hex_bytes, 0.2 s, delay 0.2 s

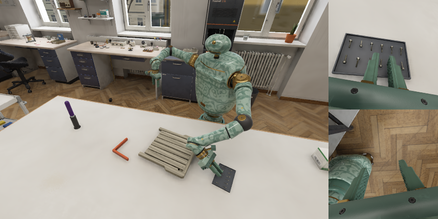R -78 672 1335, 0 100 0, -62 0 78, 58. L 306 789 501, 67 53 -52, -61 0 -79, 17. Base. Camera 823, 0 58 81, 100 0 0

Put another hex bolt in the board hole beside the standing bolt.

8008008008008008007A17D7803816800800800E19800800800
